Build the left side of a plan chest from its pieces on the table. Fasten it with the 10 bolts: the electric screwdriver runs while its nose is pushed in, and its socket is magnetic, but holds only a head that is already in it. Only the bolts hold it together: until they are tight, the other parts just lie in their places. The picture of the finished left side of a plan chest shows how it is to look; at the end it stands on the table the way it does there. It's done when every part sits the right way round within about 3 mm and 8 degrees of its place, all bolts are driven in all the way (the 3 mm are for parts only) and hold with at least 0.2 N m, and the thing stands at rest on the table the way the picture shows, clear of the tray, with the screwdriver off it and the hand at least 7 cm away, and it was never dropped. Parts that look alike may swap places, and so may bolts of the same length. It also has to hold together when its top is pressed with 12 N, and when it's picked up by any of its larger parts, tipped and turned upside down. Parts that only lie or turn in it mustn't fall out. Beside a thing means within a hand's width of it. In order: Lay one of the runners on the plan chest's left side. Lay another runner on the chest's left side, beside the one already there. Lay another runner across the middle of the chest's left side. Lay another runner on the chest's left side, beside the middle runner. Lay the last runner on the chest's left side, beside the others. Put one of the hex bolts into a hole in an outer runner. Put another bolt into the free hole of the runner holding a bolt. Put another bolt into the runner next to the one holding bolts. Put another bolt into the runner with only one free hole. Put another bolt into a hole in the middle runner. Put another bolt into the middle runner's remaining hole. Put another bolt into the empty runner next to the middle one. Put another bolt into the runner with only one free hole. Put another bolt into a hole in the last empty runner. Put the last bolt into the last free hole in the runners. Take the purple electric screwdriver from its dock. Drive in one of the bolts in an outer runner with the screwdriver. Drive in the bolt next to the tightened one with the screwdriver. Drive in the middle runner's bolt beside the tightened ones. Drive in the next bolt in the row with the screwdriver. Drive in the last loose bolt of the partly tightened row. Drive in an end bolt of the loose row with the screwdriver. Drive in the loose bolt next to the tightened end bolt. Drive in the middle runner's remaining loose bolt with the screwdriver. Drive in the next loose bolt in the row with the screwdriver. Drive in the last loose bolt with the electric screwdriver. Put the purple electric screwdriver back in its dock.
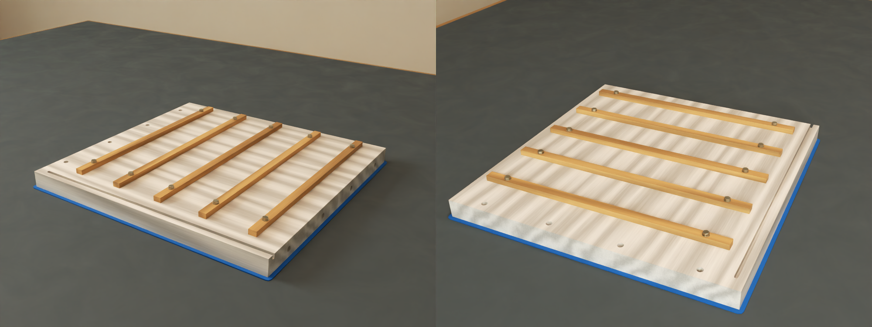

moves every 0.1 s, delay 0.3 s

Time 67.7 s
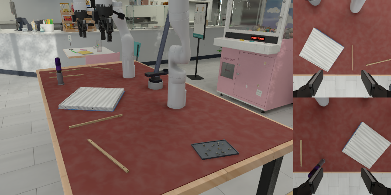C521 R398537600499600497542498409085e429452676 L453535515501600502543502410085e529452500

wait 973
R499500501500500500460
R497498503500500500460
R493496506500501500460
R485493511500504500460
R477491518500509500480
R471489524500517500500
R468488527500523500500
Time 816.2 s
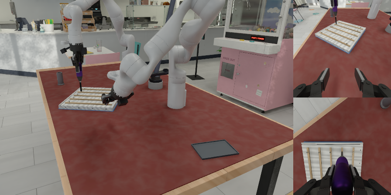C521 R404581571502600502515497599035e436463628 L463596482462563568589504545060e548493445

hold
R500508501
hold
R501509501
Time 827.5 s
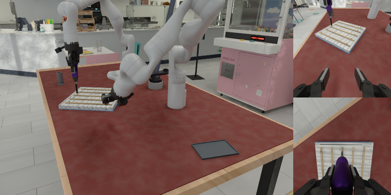C521 R402578556502600502515498599035e435470619 L463596482462563568589504545060e548493445

hold
hold
hold
hold
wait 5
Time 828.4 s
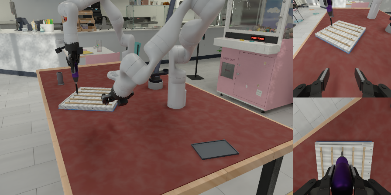C521 R402578556502600502515498599035e435470619 L463596482462563568589504545060e548493445

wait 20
R500499501
R500499502499500501500
hold
hold
R501499500
hold
hold
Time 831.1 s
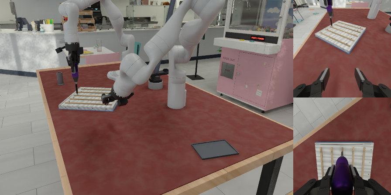C521 R402578557501600501515499599035e436469620 L463596482462563568589504545060e548493445

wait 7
R500500500
R500501500
R500502500
hold
R500500500
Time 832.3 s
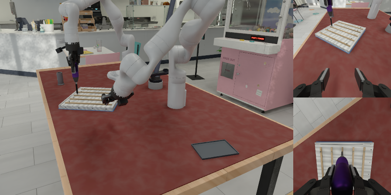C521 R403578557501600501515499599035e436469620 L463596482462563568589504545060e548493445

hold
R500499501
R500499502
hold
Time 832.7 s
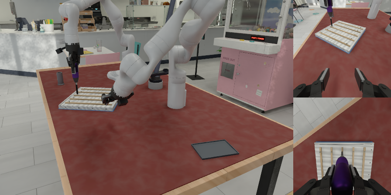C521 R403579557501600501515499599035e435469619 L463596482462563568589504545060e548493445

hold
hold
hold
hold
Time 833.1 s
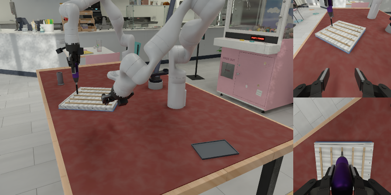C521 R403579557501600501515499599035e436469620 L463596482462563568589504545060e548493445

R500501500
R500503500
R500505500
R500506500
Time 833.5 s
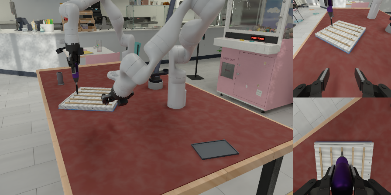C521 R402579557501600501515499599035e436469620 L463596482462563568589504545060e548493445

R500506501
R500506501
R500506501
R500506500
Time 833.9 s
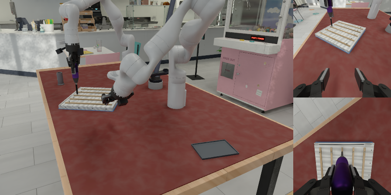C521 R402579557501600501515499599035e435469619 L463596482462563568589504545060e548493445

R500507500
R500507500
R500507501
R500507501
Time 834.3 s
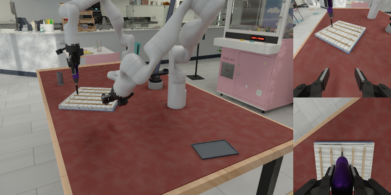C521 R403580557501600501515499599035e435469619 L463596482462563568589504545060e548493445

R500507501
R500508500
hold
hold
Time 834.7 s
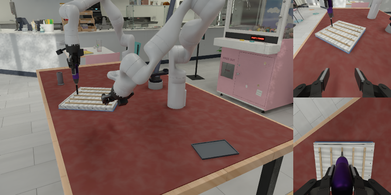C521 R403580557501600501515499599035e435469619 L463596482462563568589504545060e548493445

R500508501
hold
hold
R500508501
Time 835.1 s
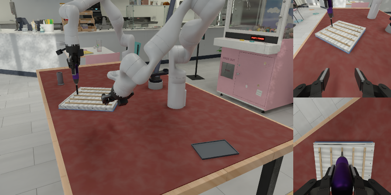C521 R403580557501600501515499599035e435469619 L463596482462563568589504545060e548493445

hold
R500509501
hold
hold
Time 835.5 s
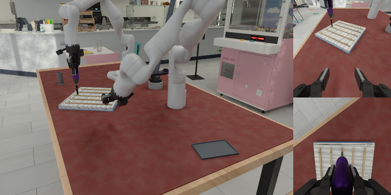C521 R403581557501600501515499599035e435469619 L463596482462563568589504545060e548493445

hold
hold
hold
hold
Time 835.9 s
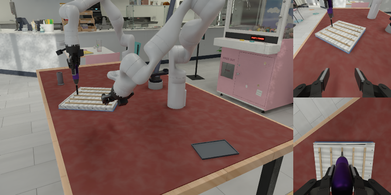C521 R403581557501600501515499599035e435469619 L463596482462563568589504545060e548493445

hold
hold
hold
R500508501
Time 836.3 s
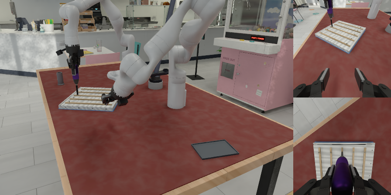C521 R403581557501600501515499599035e435469619 L463596482462563568589504545060e548493445

hold
R500508501
hold
R500509501
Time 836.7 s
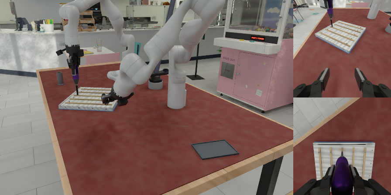C521 R403581557501600501515499599035e435470619 L463596482462563568589504545060e548493445

hold
hold
hold
hold
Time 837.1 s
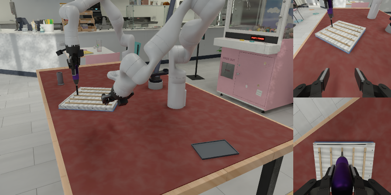C521 R403581557501600501515499599035e435470619 L463596482462563568589504545060e548493445

hold
hold
hold
hold
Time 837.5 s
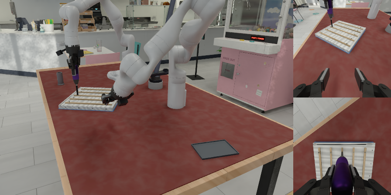C521 R403581557501600501515499599035e435470619 L463596482462563568589504545060e548493445

R500508501
hold
hold
hold
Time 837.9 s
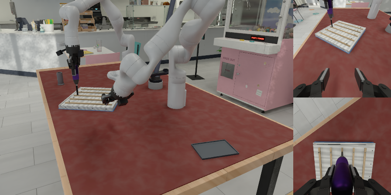C521 R402581557501600501515499599035e435470619 L463596482462563568589504545060e548493445

hold
hold
hold
hold
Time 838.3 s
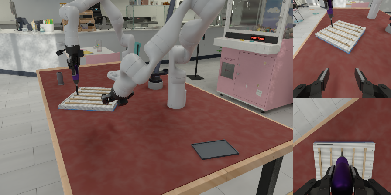C521 R402581557501600501515499599035e435470619 L463596482462563568589504545060e548493445

hold
hold
R500507501
R501504501
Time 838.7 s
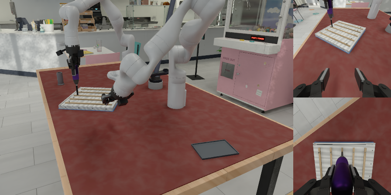C521 R402581557501600501515499599035e435470619 L463596482462563568589504545060e548493445

R501500501
R501498501
R500498501
R501497501
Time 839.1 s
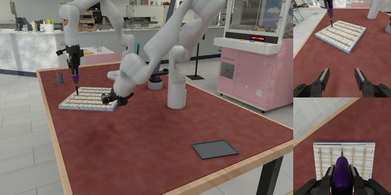C521 R403581557501600501515499599035e435470619 L463596482462563568589504545060e548493445

R501494501
R501491500
R500487499
R500488497
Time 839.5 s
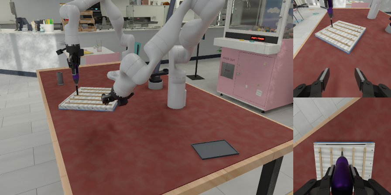C521 R403580557500600500515500599035e436469620 L463596482462563568589504545060e548493445

R500492494
R499492483
R499493474500500499500
R500497469501500499500
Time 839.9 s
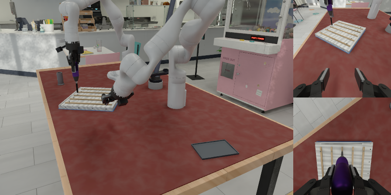C521 R403577557501600501515499599035e436468620 L463596482462563568589504545060e548493445

R500501473
R500503482
R499503491
R499502497
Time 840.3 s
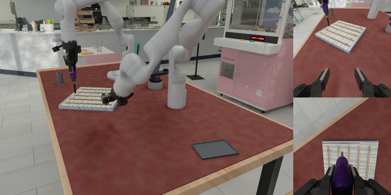C521 R403575545502600502515497599035e434476611 L463596482462563568589504545060e548493445

hold
hold
hold
hold
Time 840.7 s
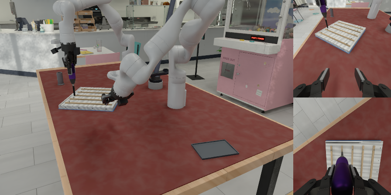C521 R402576543502600502515498599035e433478609 L463596482462563568589504545060e548493445

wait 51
R498500500
R497501501499501499500
R496503502
R496503502
R498502500
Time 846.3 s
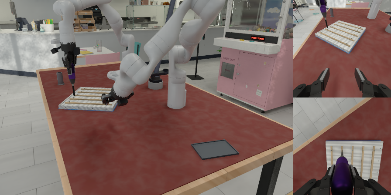C521 R402576543502600502515498599035e433478609 L463596482462563568589504545060e548493445

R499502500
hold
hold
hold
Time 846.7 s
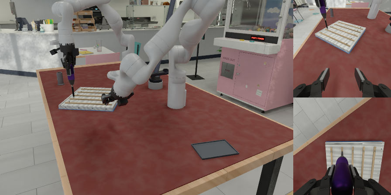C521 R401578543503600501516499599035e432478610 L463596482462563568589504545060e548493445

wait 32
R501499499501500501500
hold
hold
hold
hold
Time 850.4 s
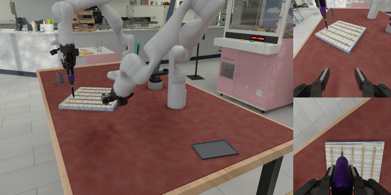C521 R401578543502600501516498599035e432478609 L463596482462563568589504545060e548493445

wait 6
R500501500
R500503500
R500505500
R499505500
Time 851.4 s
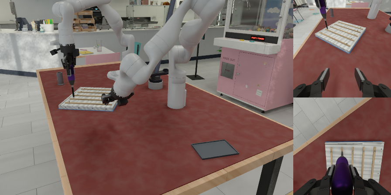C521 R401578543502600502516498599035e433479609 L463596482462563568589504545060e548493445

R499505500
R499506500
R500507500
R500507500
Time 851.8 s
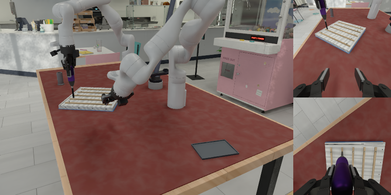C521 R401579543502600502516498599035e432479609 L463596482462563568589504545060e548493445

R500507500
R500508500
R500508500
hold
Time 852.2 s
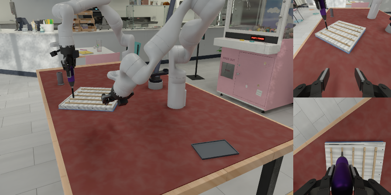C521 R401580542502600502516498599035e432480608 L463596482462563568589504545060e548493445

R500508501
hold
R500509501
hold
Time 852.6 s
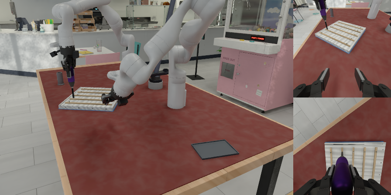C521 R401580542502600502516498599035e432480608 L463596482462563568589504545060e548493445

hold
R500509500
hold
hold
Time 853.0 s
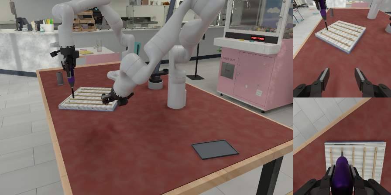C521 R401580542502600502516498599035e432480608 L463596482462563568589504545060e548493445

R500509501
hold
hold
R500509500
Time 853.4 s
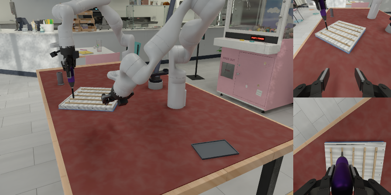C521 R401581542502600502516498599035e432480608 L463596482462563568589504545060e548493445

hold
hold
R500509501
hold
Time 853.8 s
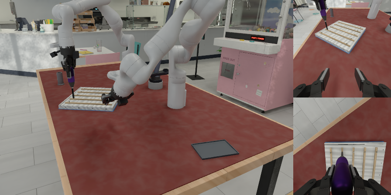C521 R401581542502600502516497599035e432480608 L463596482462563568589504545060e548493445

hold
R500509500
hold
hold
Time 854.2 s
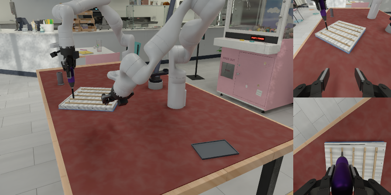C521 R401581542502600502516498599035e432480608 L463596482462563568589504545060e548493445

R500509501
hold
hold
hold
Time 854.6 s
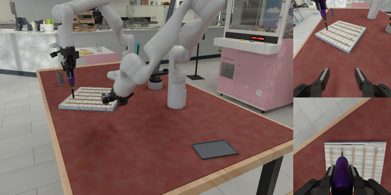C521 R401581542502600502516498599035e432480608 L463596482462563568589504545060e548493445

hold
R500509501
hold
R500509500
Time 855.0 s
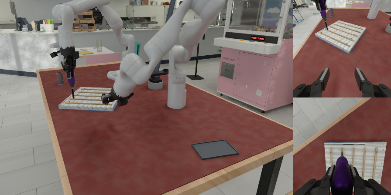C521 R401581542502600502516498599035e432480608 L463596482462563568589504545060e548493445

hold
R500510501
hold
hold
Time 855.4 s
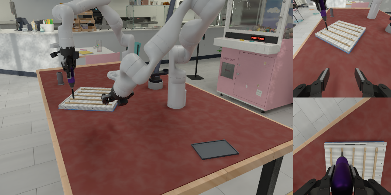C521 R401581542502600502516497599035e432480608 L463596482462563568589504545060e548493445

hold
hold
R500509501500500500500
hold
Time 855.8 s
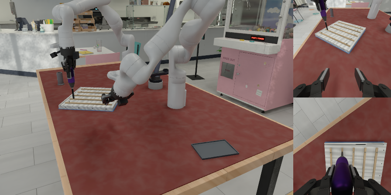C521 R401581542502600502516498599035e432480608 L463596482462563568589504545060e548493445

hold
hold
hold
hold
